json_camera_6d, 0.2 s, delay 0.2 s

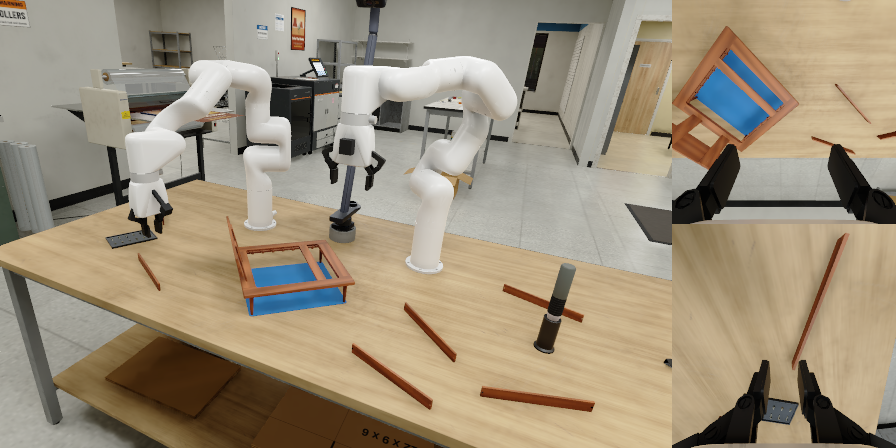R -558 9 1242, -5 92 39, -60 29 -74, 30. L 40 -110 1069, -6 92 38, 91 21 -37, 89. Camera 646, 5 -92 -38
{"right": {"position": [-0.558, 0.009, 1.242], "rotation": [0.796, 0.271, -0.541, -0.604, 0.285, -0.745], "gripper": 0.030}, "left": {"position": [0.040, -0.110, 1.069], "rotation": [0.418, -0.328, 0.847, 0.907, 0.209, -0.367], "gripper": 0.089}}

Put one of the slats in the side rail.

{"right": {"position": [-0.597, 0.051, 1.253], "rotation": [0.627, 0.329, -0.706, -0.777, 0.201, -0.597], "gripper": 0.030}, "left": {"position": [0.040, -0.110, 1.069], "rotation": [0.418, -0.329, 0.847, 0.907, 0.209, -0.367], "gripper": 0.089}}
